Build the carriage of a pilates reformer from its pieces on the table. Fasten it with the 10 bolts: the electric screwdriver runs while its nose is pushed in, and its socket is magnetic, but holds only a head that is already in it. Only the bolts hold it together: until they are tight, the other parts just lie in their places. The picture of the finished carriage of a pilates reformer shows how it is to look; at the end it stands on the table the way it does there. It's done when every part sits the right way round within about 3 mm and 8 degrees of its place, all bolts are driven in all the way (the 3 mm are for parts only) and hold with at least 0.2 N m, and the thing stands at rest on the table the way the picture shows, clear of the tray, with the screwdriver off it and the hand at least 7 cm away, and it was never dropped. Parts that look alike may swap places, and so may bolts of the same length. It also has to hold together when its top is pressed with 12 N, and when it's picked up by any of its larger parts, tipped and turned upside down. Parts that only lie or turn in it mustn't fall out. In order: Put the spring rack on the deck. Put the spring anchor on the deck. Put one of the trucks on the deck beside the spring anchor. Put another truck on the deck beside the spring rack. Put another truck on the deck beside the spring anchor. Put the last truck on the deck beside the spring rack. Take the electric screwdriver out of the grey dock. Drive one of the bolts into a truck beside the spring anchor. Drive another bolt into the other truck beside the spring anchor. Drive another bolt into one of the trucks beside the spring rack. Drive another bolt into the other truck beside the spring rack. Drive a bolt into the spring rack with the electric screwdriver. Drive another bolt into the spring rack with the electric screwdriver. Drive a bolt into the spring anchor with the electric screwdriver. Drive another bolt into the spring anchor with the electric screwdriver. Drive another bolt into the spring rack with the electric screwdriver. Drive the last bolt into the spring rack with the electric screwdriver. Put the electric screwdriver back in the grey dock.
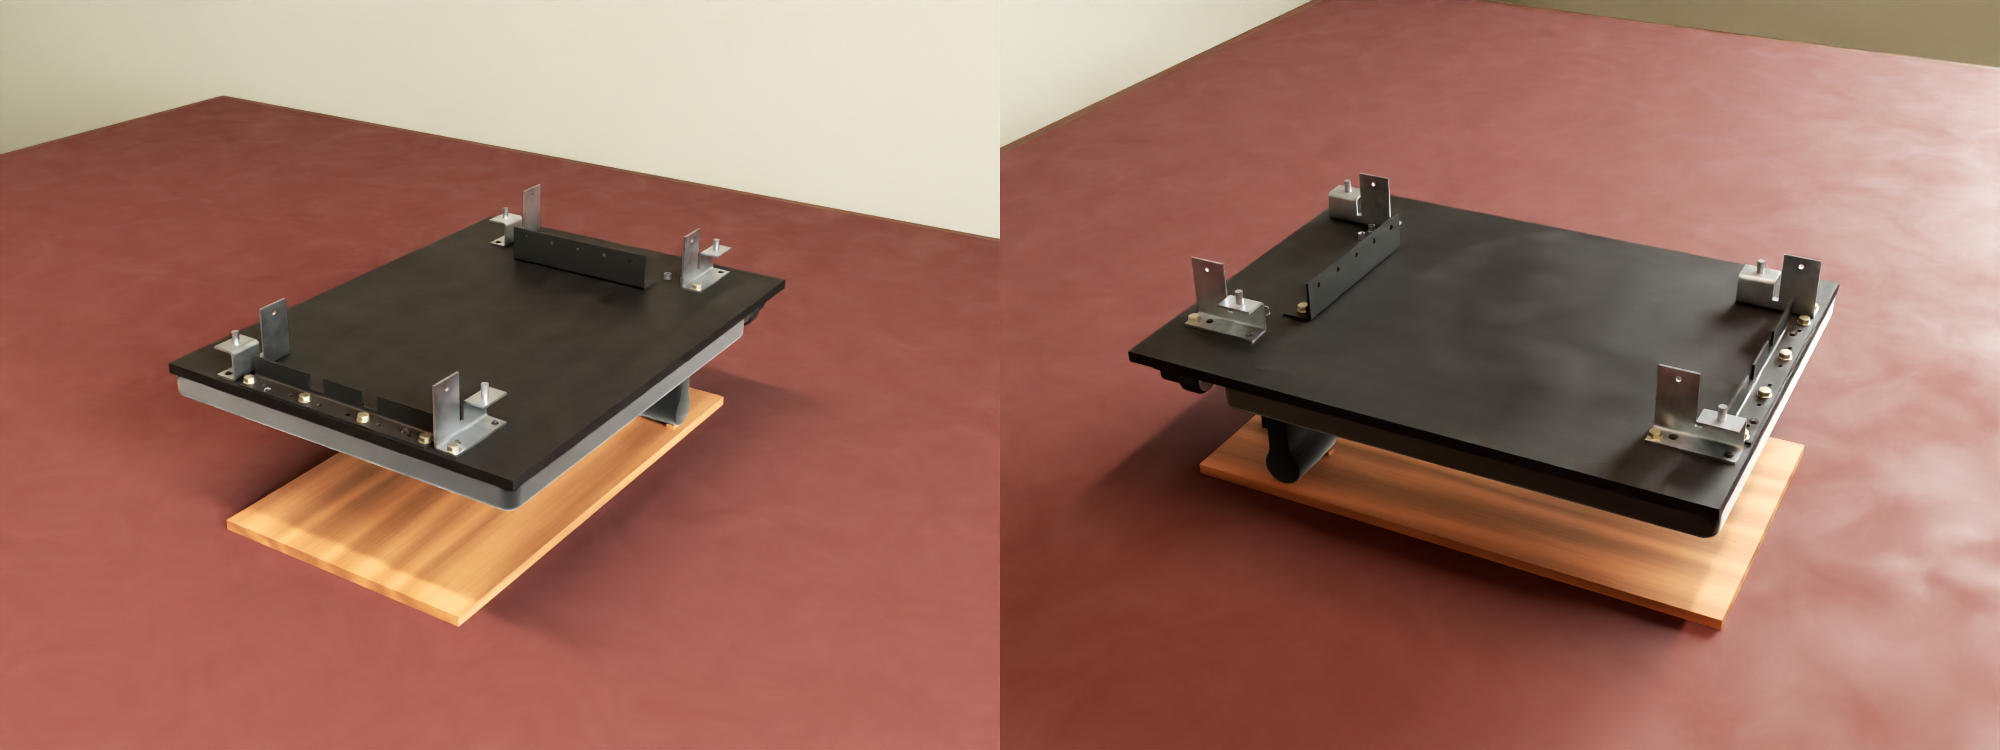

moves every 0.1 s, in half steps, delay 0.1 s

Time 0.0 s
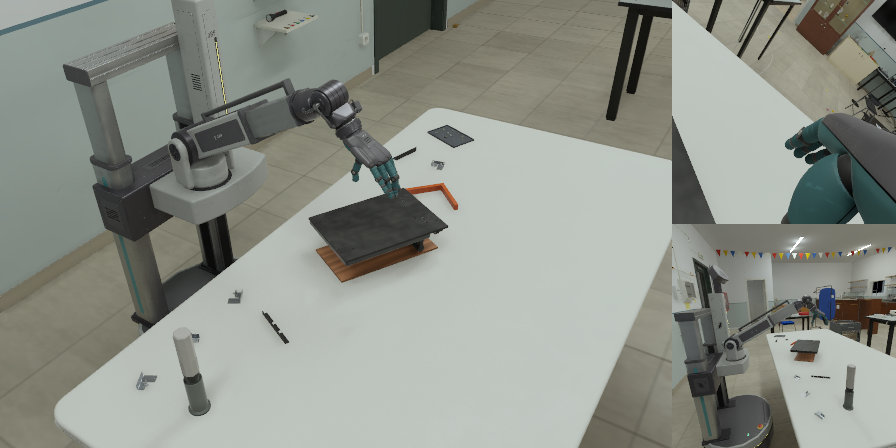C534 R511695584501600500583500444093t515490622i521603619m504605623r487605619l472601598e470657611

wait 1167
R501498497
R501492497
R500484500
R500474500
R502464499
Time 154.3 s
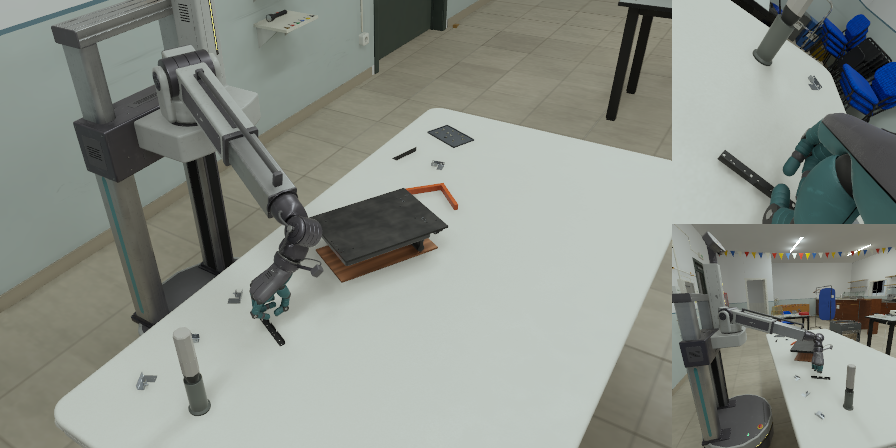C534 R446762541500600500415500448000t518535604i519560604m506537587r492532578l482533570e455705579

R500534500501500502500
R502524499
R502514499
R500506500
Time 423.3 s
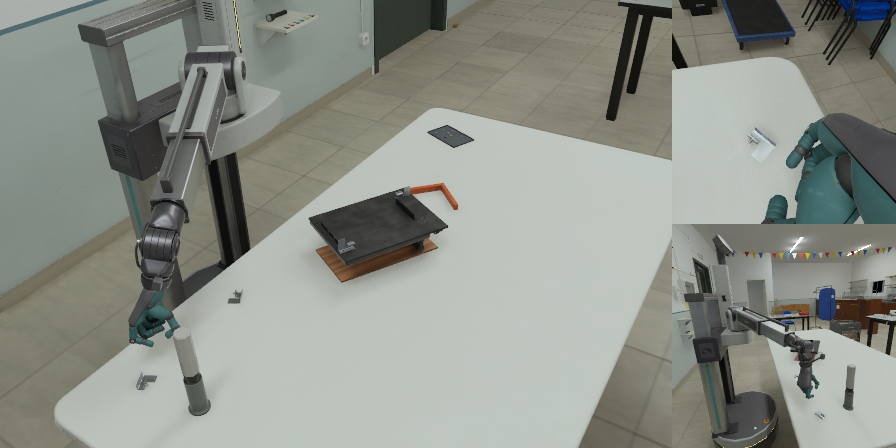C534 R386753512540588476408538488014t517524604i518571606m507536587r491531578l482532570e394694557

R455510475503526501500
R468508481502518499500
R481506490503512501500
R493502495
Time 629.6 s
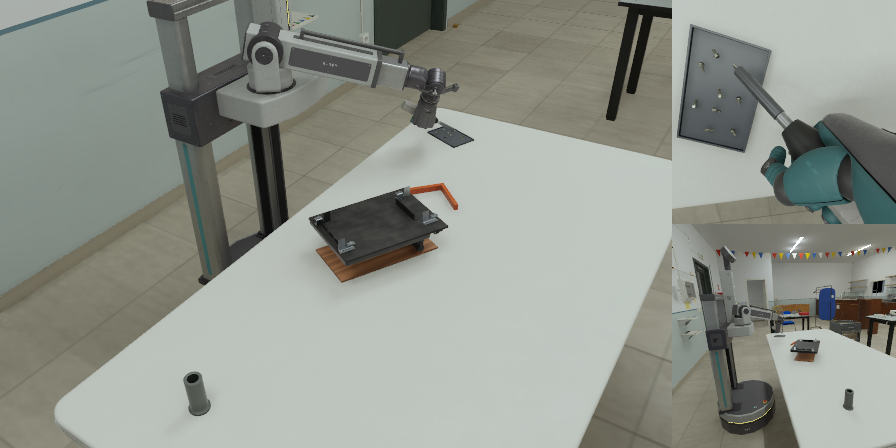C534 R560747779484541590495590457000t536565602i519531573m506529574r492526570l480527569e541694746

R489458416515532514500
R490460415515530514500
R493460412514530513500
R495460411514530513500
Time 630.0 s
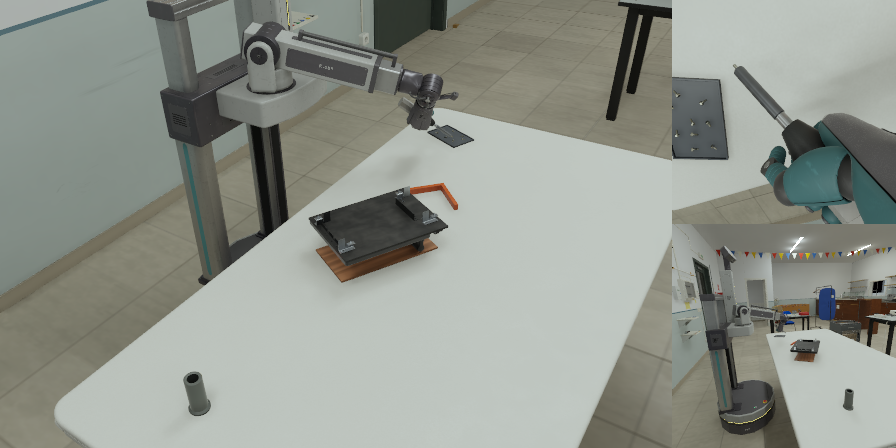C534 R558738762503530595478593471000t536565602i519531573m506529574r492526570l480527569e535691728

R495462411515530514500
R496462412515532514500
R496464410515532514500
R497464407516530512500m499500498
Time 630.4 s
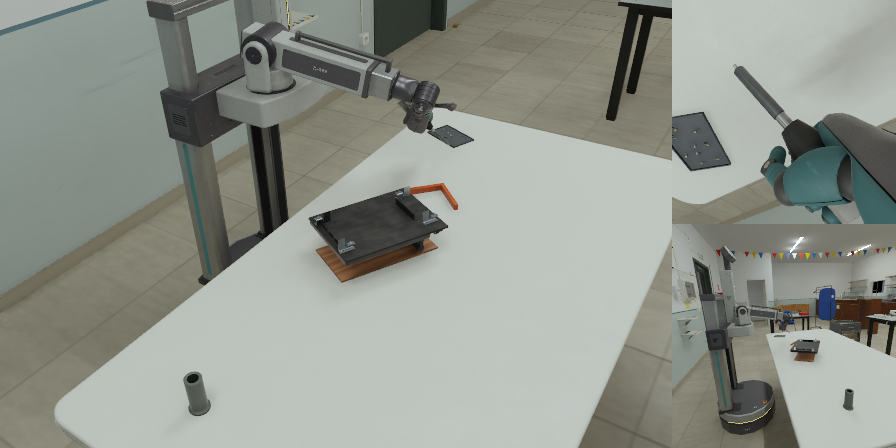C534 R557729743523520595464593489000t536565602i519531573m506529574r492526570l480527569e530687709

R500466403516530512500
R501468402515532514500
R500468401515532514500
R502468400514530513500
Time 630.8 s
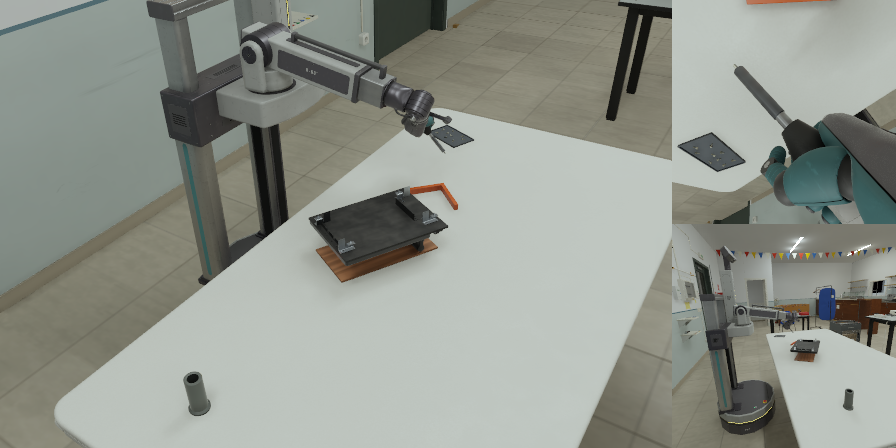C534 R557722723543512590455589509000t536565602i519531573m505529574r492526570l480527569e525685690

R502470400514530513500m501500498
R502472400514530513500
R499474399514530513500
R501478398514530513500
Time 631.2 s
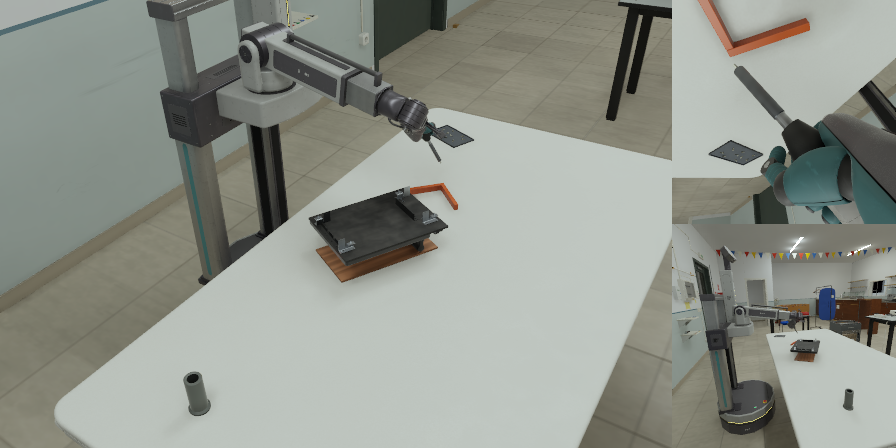C534 R558715701561507579452582530000t536565602i519531573m505529574r492526570l480527569e520683672

R501478398514530513500i500498488
R501478398514530513500
R498480397514530513500
R500482396511528512500
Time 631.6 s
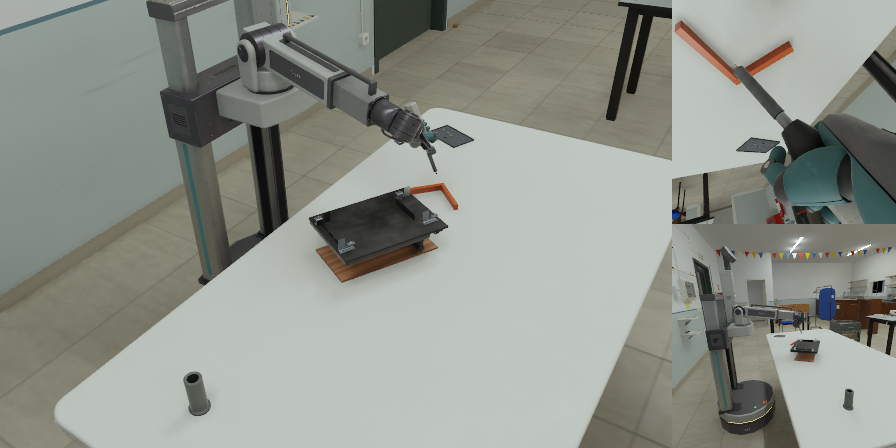C534 R558711679576505565453574549000t536565602i519531573m506529574r492526570l480527569e516682654

R500484396511528512500
R500488396511528512500
R497490395513528511500
R497492395513528511500l502500483
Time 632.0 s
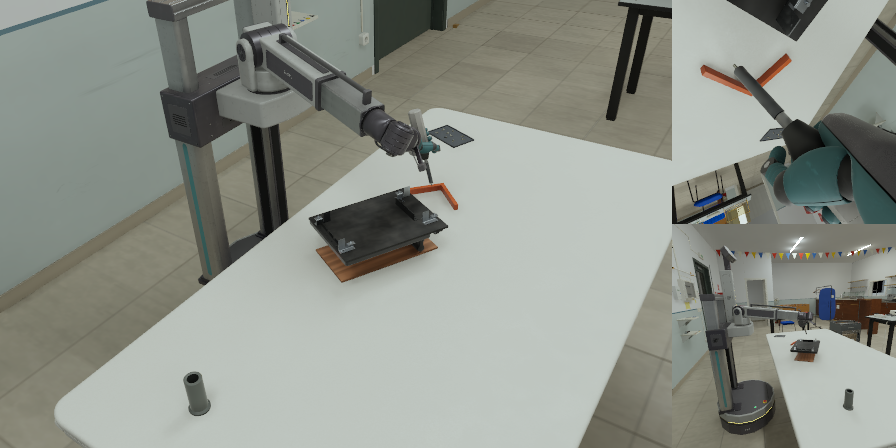C534 R558707656587507549459564565000t536565602i519531573m506529574r492526570l480527569e511681636

R498494397511528512500
R497494398511528512500
R495494399511528512500
R495496399511528512500
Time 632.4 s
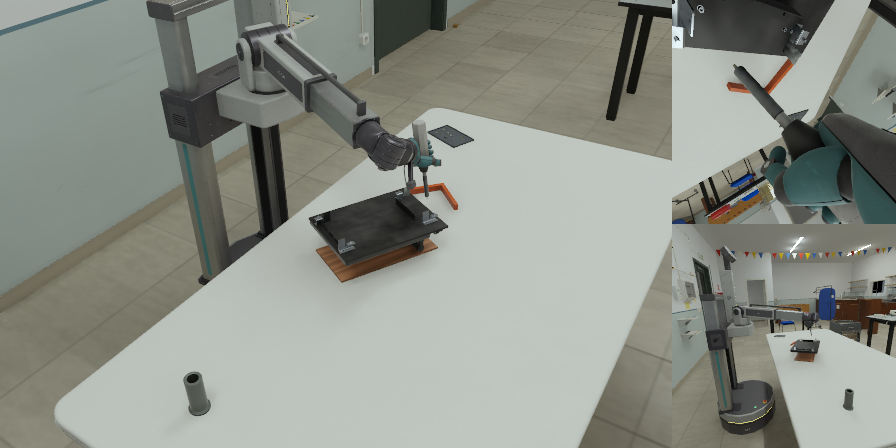C534 R557706633594510532468554578000t536565602i519531573m506529574r492526570l480527569e507681619

R497500407511526512500
R496502417510522510500
R496502438507518508500l503501483
R497500455503512505500
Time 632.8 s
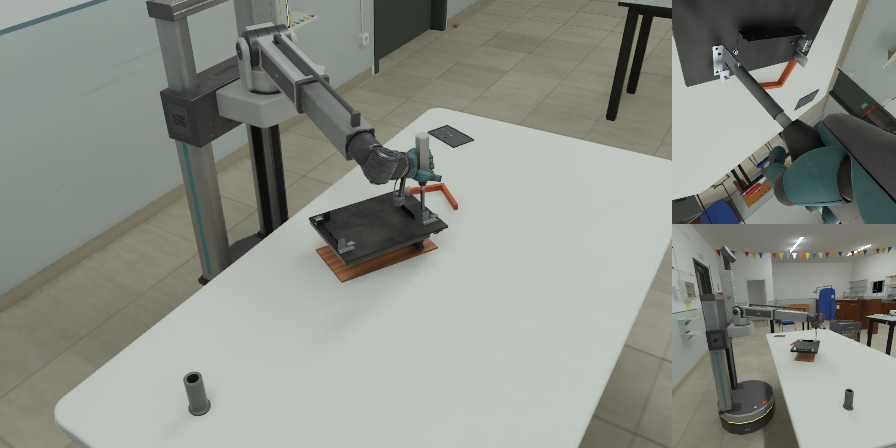C534 R556706612598515516479544587000t536565602i519531573m506529574r492526570l480527569e503681605

R500498477500508504500
R501498490
hold
R501500502501500502500
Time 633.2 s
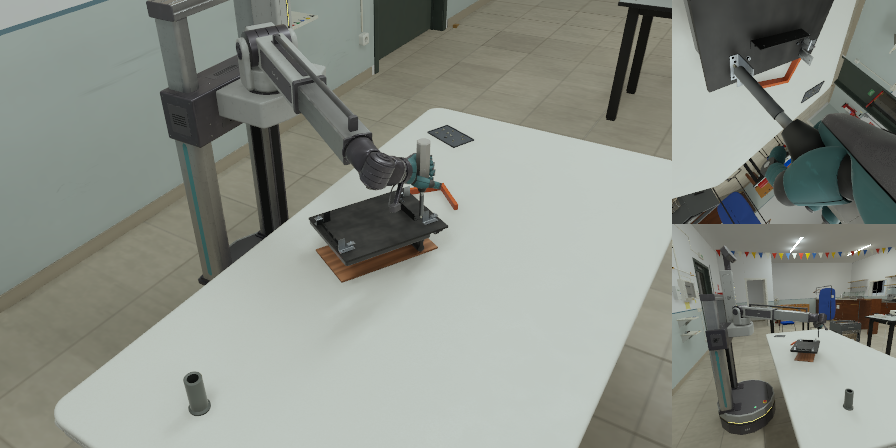C534 R556706606598517510484542589000t536565602i519531573m506529574r492526570l480527569e501681600

Rm499500498
hold
R500498500
hold
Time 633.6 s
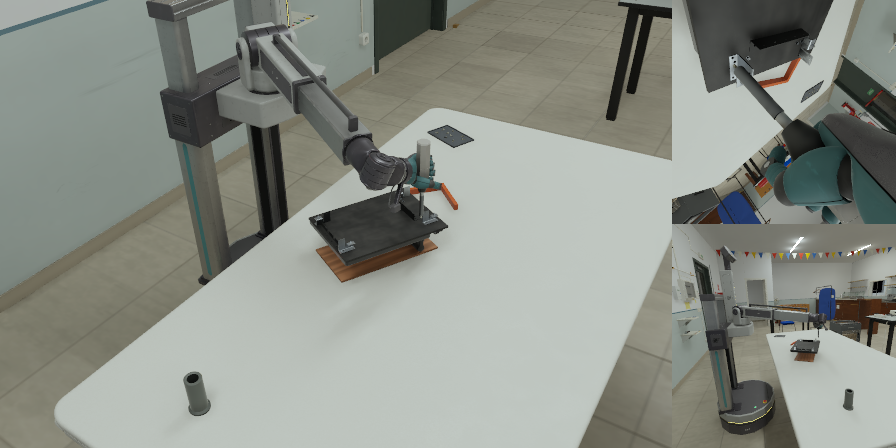C534 R556707606598517510484541589000t536565602i519531573m505529574r492526570l480527569e501681600

Ri501499488
Rm501500498
hold
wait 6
Ri500499488
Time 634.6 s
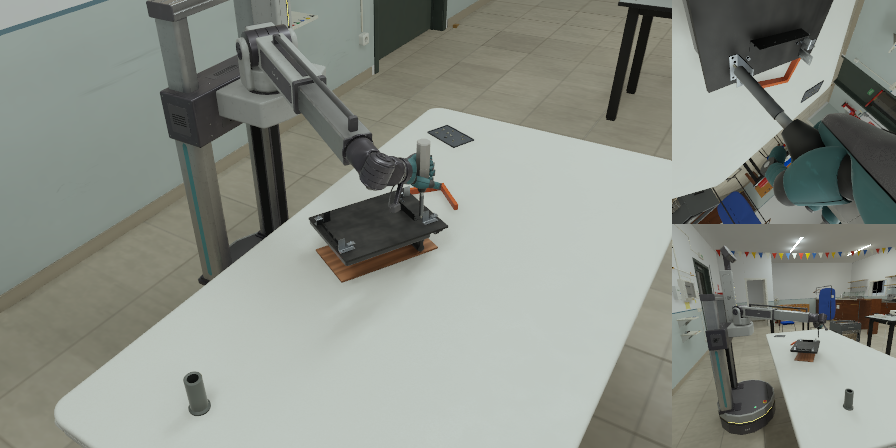C534 R556707606598517510484542589000t537565602i519531573m506529574r492526570l480527569e501681600

Rr500503482
hold
hold
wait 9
Rt497506497
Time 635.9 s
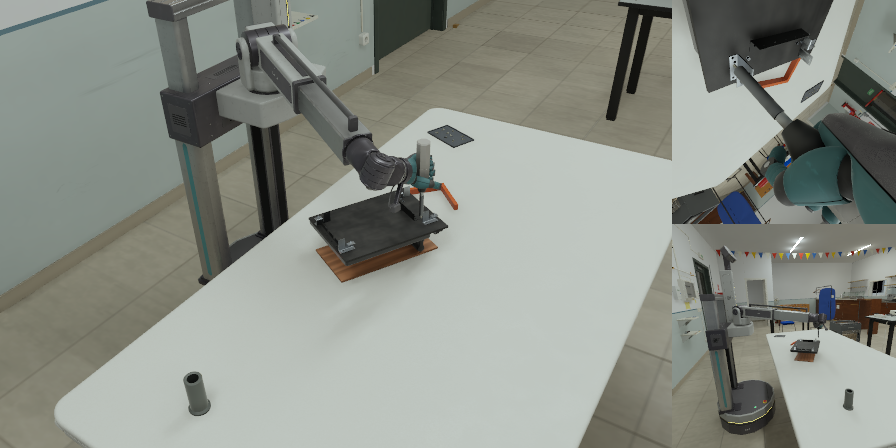C534 R556707606598517510483542589000t536565602i519531573m506529574r492526570l480527569e501681600

Rm499500498
hold
Rt497506496
hold
hold
Rm501500498
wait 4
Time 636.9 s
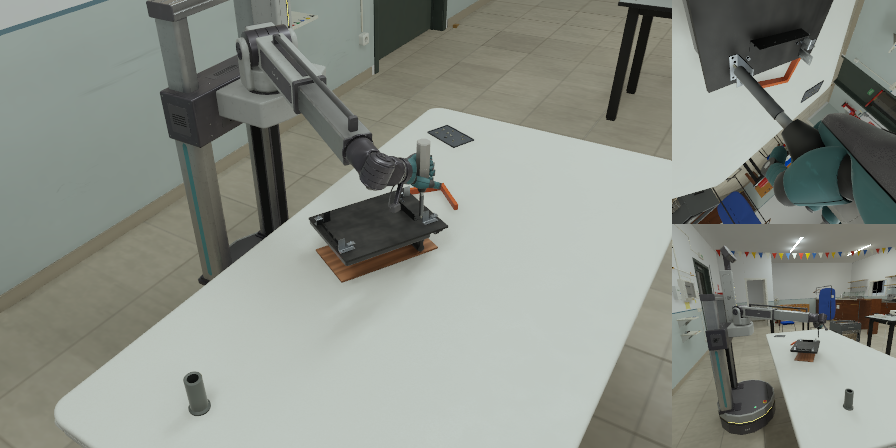C534 R556707606598517510483542589000t536565602i519531573m506529574r492526570l480527569e501681600

Ri501498488
hold
Rt498505497
hold
hold
hold
hold
Rr500503483
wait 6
Rt498506497
Rl502500483
Ri500499489
hold
Rm499500498
hold
hold
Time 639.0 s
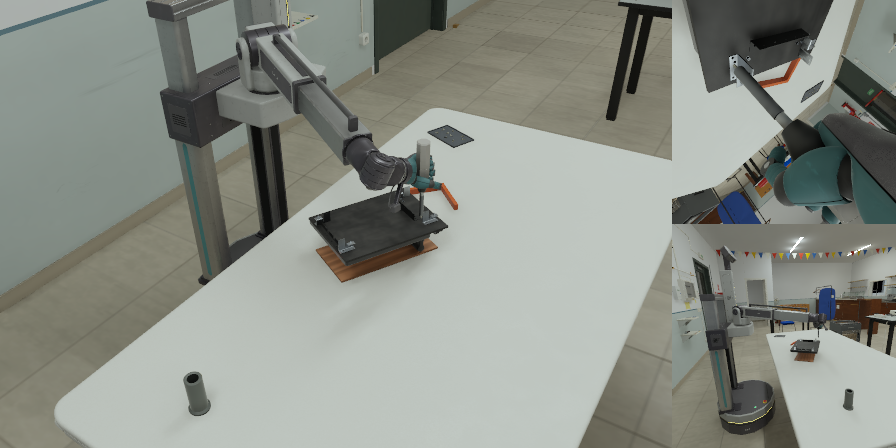C534 R556707606598517510484542589000t536565602i519531573m506529574r492526570l480527569e501681600

hold
Rm500500498l503501482
hold
Rm501500498
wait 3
Rt498507496
hold
Ri501499489
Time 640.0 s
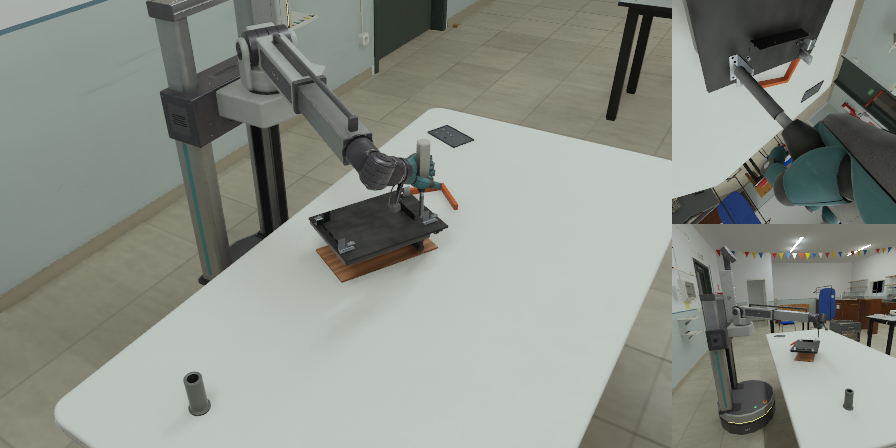C534 R556707606598517510484542589000t537565602i519531573m506529574r492526570l480527569e501681600

hold
hold
hold
Rr499503483
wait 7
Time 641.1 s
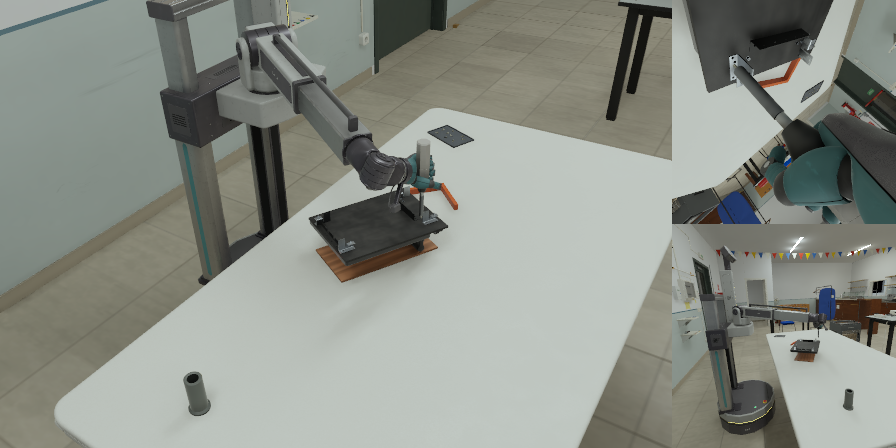C534 R556707606598517510483542589000t537565602i519531573m506529574r491526570l480527569e501681600

Rr500503483
Ri500499489
Rt498507495
hold
hold
Rm499500498
hold
hold
Rt497506497
Rm500500498
hold
Rm501500498
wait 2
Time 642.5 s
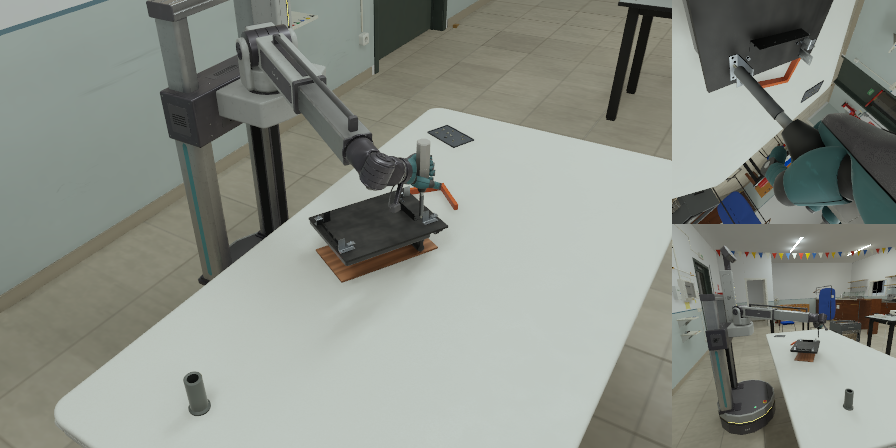C534 R556707606598517510484542589000t536565602i519531573m505529574r492526570l480527569e501681600

hold
hold
hold
hold
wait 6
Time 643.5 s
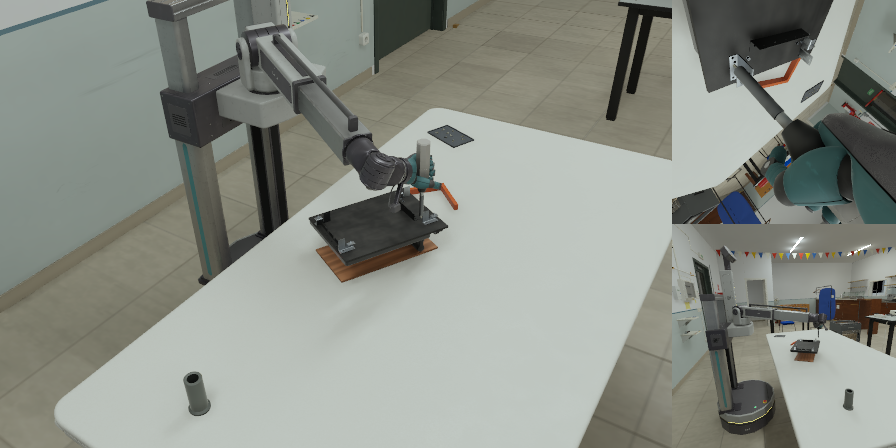C534 R556707606598517510484542589000t536565602i519531573m506529574r492526570l480527569e501681600

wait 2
Rl503500483
R501498502i501498489
R506498510
R512500521
R518508536499498503500t498506497
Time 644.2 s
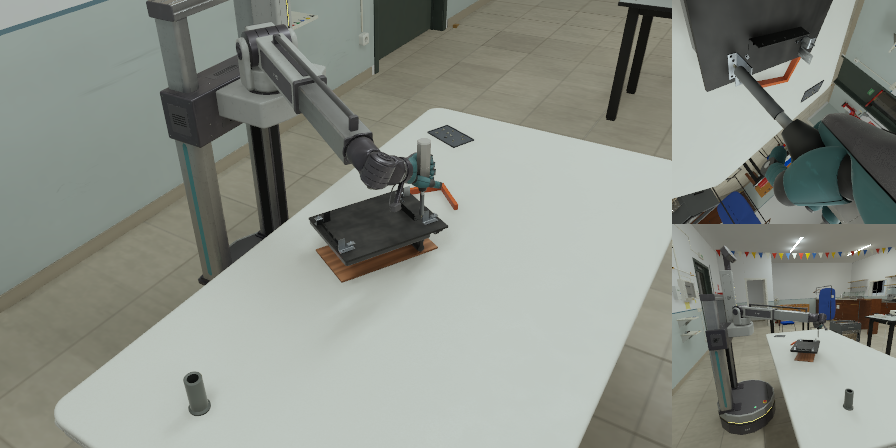C534 R556707607598517510484542589000t536565602i519531574m506529574r492526570l480527569e502681601

R521518541r500503482
R514530529m500500498
R504536511
R501532502t498506496
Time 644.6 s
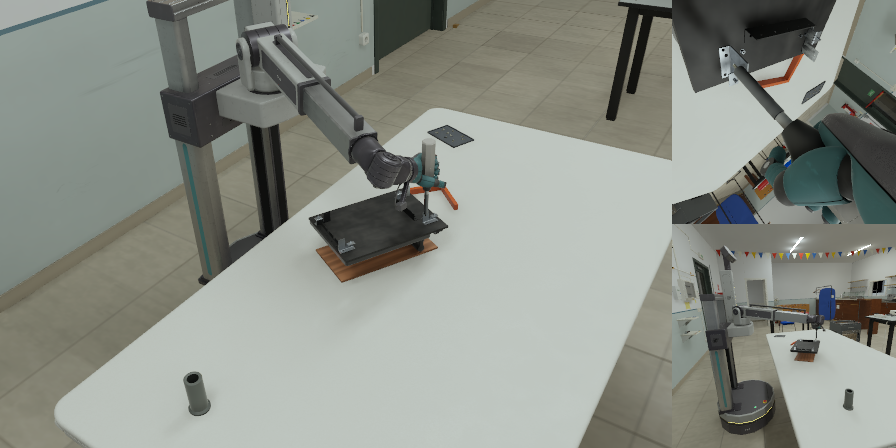C534 R560712614598517511483542589000t537565602i519531574m506529574r492526570l480527569e505684607

R500524500
R500512500
Ri500499489
hold
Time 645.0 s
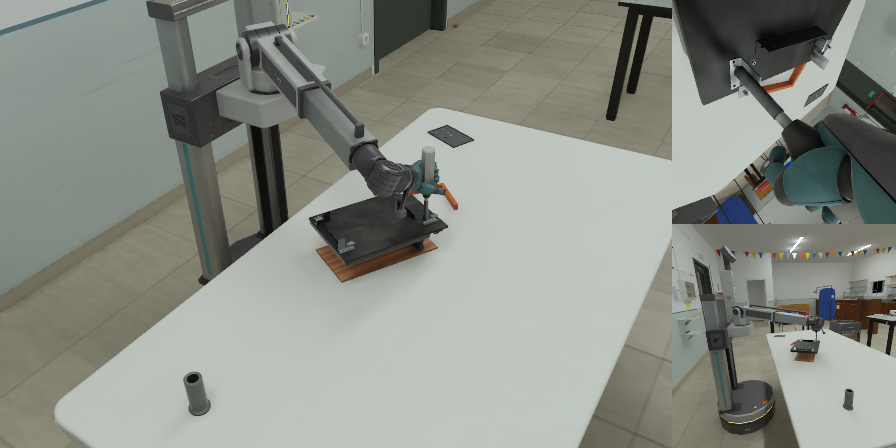C534 R560716614598517511483542589000t537565602i519531574m506529574r492526570l480527569e505689608

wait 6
Rm499500498
hold
hold
hold
Rm500500498
hold
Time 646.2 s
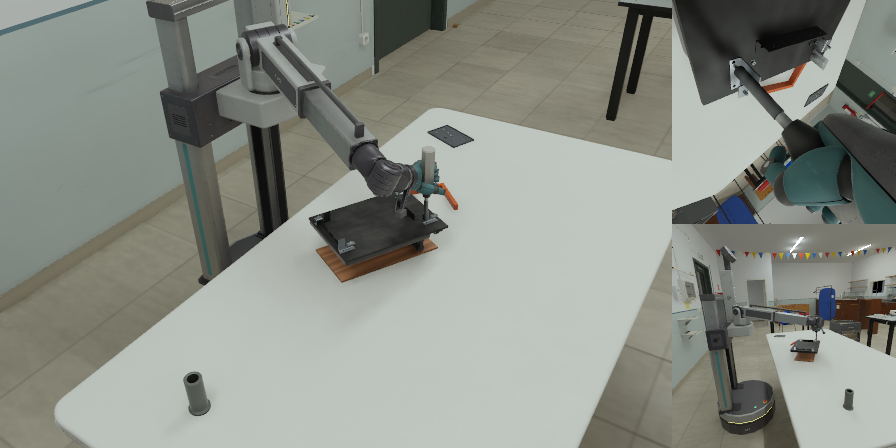C534 R560716614598517511483542589000t537565602i519531573m506529574r492526570l480527569e505689608

Rm501500498
Rt497506497
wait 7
Ri501499489
hold
Rr500503483
Rt498506496
hold
hold
hold
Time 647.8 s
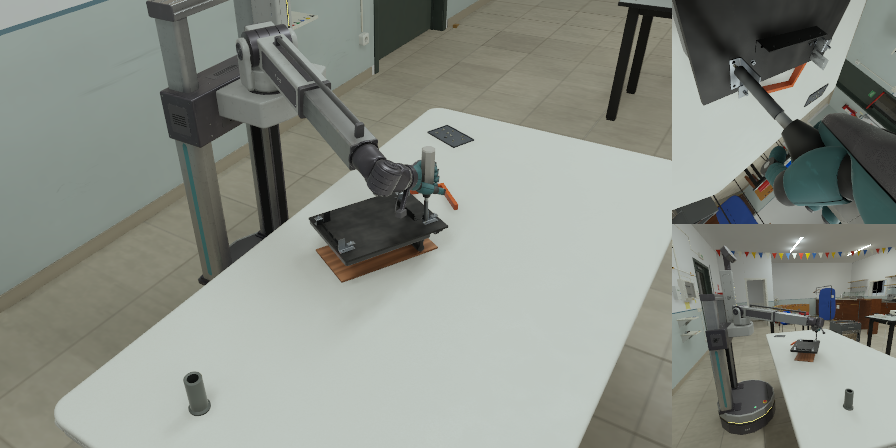C534 R560716614598517511483542589000t537565602i519531574m506529574r492526570l480527569e505689608

hold
hold
hold
Ri500499489
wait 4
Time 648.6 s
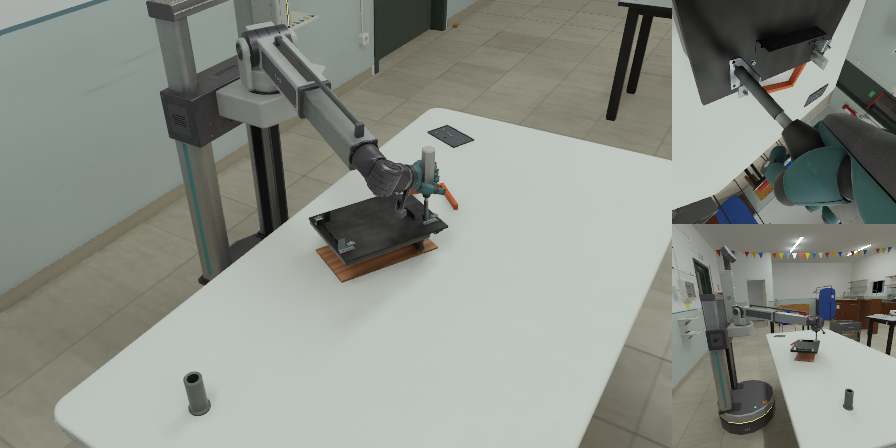C534 R560716614598517511483542589000t537565602i519531573m506529574r492526570l480527569e505689608

hold
hold
Rt497506497
hold
hold
hold
hold
Rm499500498
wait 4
Rm501500498
Ri501499489l502501484
hold
Rt498506496
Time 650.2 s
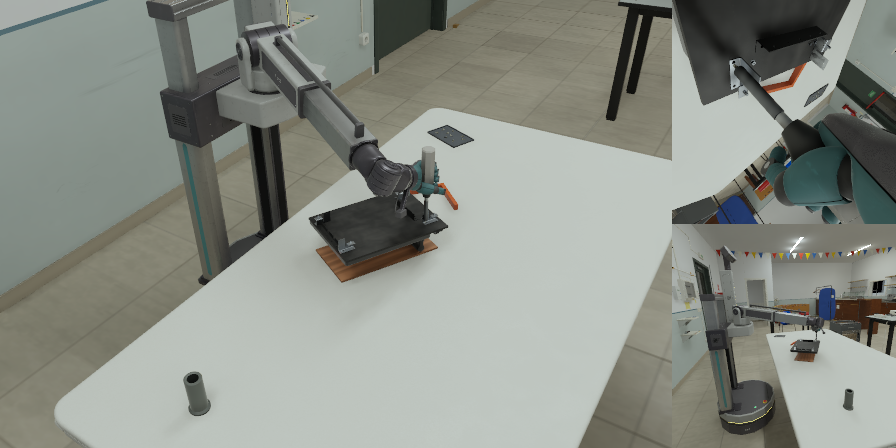C534 R560716614598517511483542589000t536565602i519531574m506529574r492526570l480527569e505689608

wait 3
Rl503501483
hold
R499500503
R500502504
R501502506
R500502504
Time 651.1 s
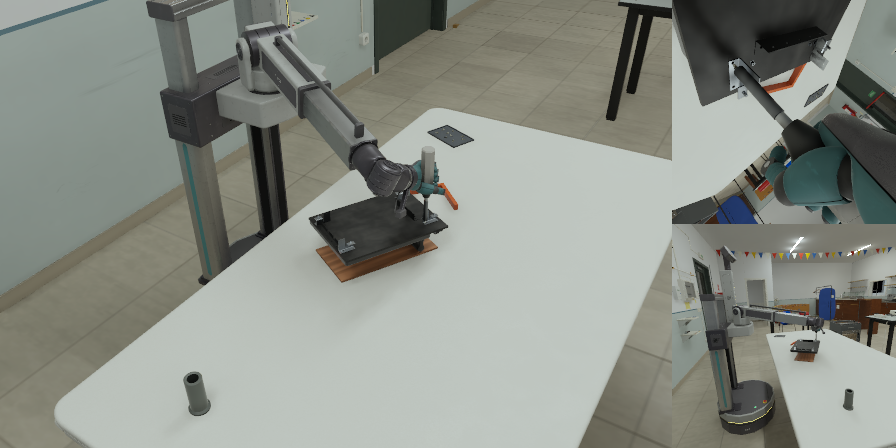C534 R560716614598517511483542589000t536565602i519531573m506529574r492526570l480527569e505689608

R499502503
hold
Ri500499489
hold
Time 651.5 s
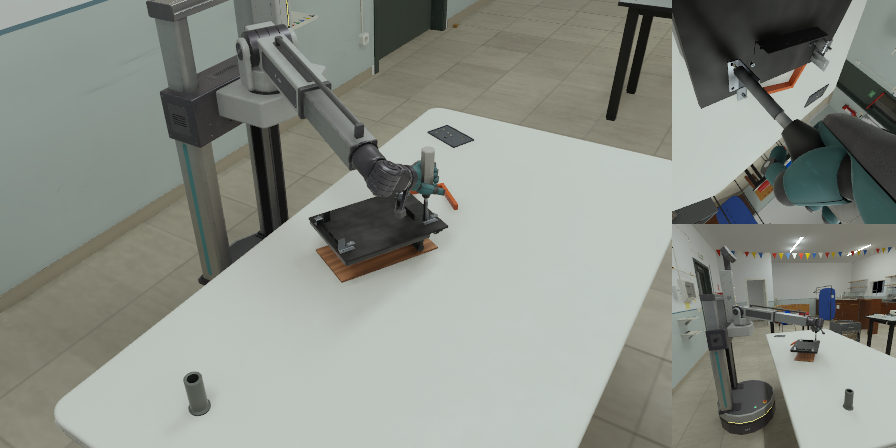C534 R560717615598517511483542589000t536565602i519531573m505529574r492526570l480527569e505690609

hold
hold
Rl502500483
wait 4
Rl503500483
hold
Rm499499498
hold
R502498499
Ri501499489
R503498501
Rm501500498l503501482
hold
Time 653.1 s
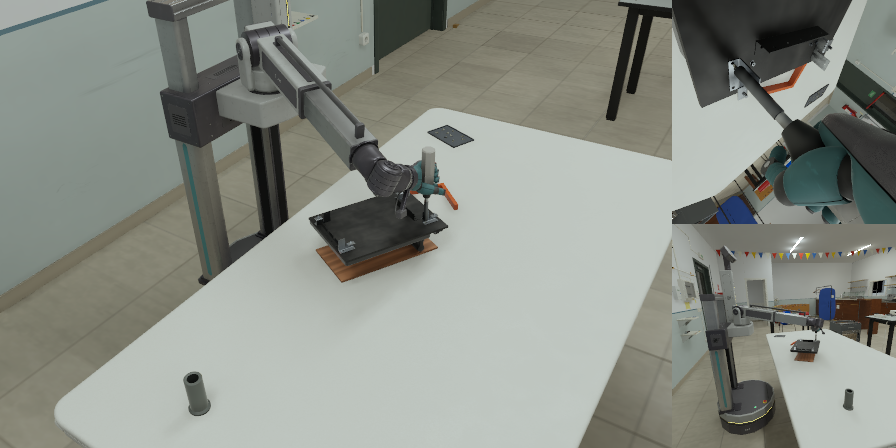C534 R560717615598517511483542589000t536565602i519531574m505528574r492526570l480527569e505690609

hold
hold
hold
hold
Rl503500482
hold
Rm500501498
Ri500499489
hold
hold
hold
hold
R499498498
hold
Rm500500497
Rr499503482
hold
Rm500499498
hold
hold
hold
Ri501499489
Rr500503482
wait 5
R500500500m500500498
R500504500
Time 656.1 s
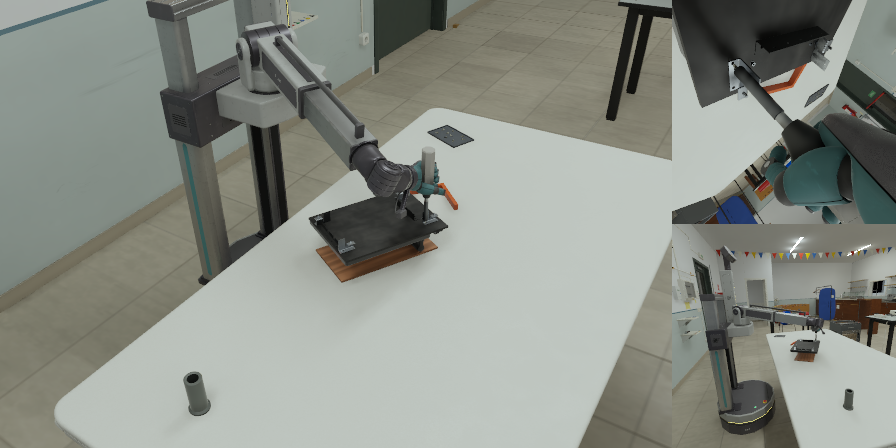C534 R560717615598517511483542589000t536565602i519531573m505529574r492526570l480527569e505690608

R500506500
R500506500l502500483
R500506500
R500508500
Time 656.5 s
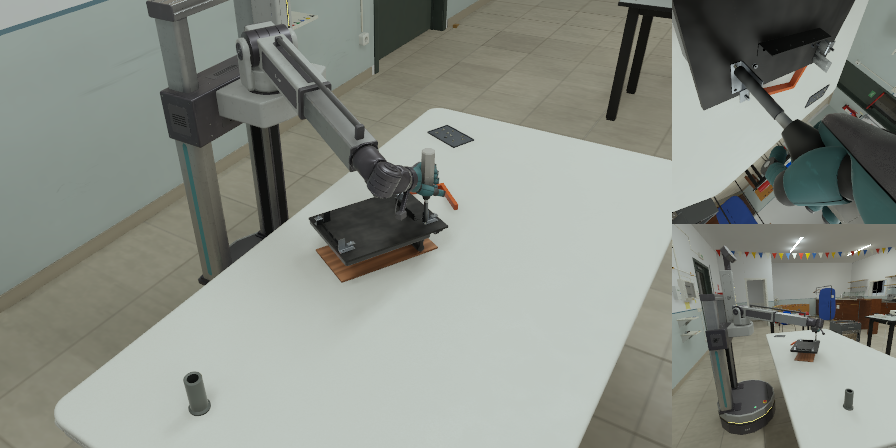C534 R560718615598517511483542589000t536565602i519531573m505529574r492526570l480527569e505691608

R500508500i500499489
R500508500
R502508499l503501482
hold
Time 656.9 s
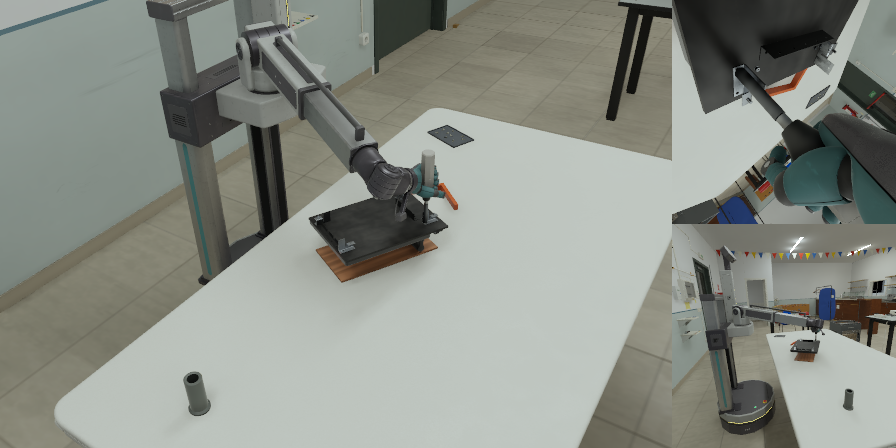C534 R560719615598517511483542589000t536565602i519531574m505529574r492526569l479527569e505692609

hold
R499506498r501503483
hold
Rm501501498
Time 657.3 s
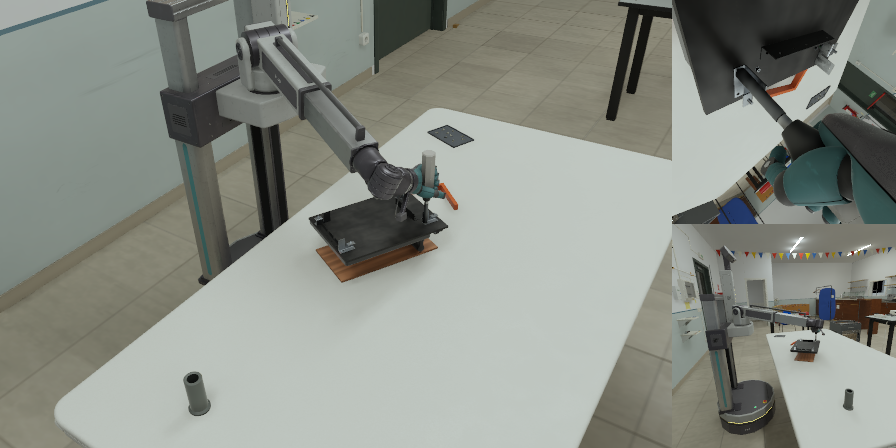C534 R560720615598518511482542589000t536565602i519531574m505529574r492526569l479527569e505692608

R499506498
hold
R499506498
R499506498
